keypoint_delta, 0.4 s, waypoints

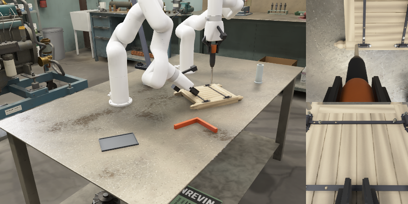R 196 538 1388, 71 66 27, 35 0 -94, 14. L 318 351 1537, 0 100 -2, -94 -1 -35, 37. Camera 596, -1 39 92, 100 3 0

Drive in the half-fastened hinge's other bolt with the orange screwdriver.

R500504501496501503500502495 L499506503534501515464501490
